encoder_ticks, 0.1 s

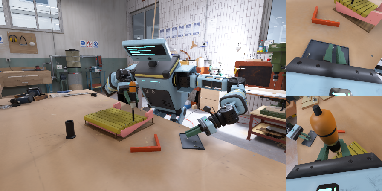R joints 110 -1 -58 81 -124 62 12, 612 181 944, 42 72 -56, 86 -51 -1, 35. L joints 109 88 -92 90 -24 52 -91, 512 450 792, 46 -74 -50, -85 -53 -1, 13. Torso joints 268. Base. Camera 1241 719 1153, -78 -59 -22, -60 80 0
3297,2042,1385,2972,637,2756,2186,35,3293,3053,1000,3075,1769,2640,1012,13,268,0,0,2048

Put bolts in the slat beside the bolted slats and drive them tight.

3299,2039,1383,2970,636,2758,2187,0,3293,3053,1000,3075,1769,2640,1012,13,268,0,0,2048
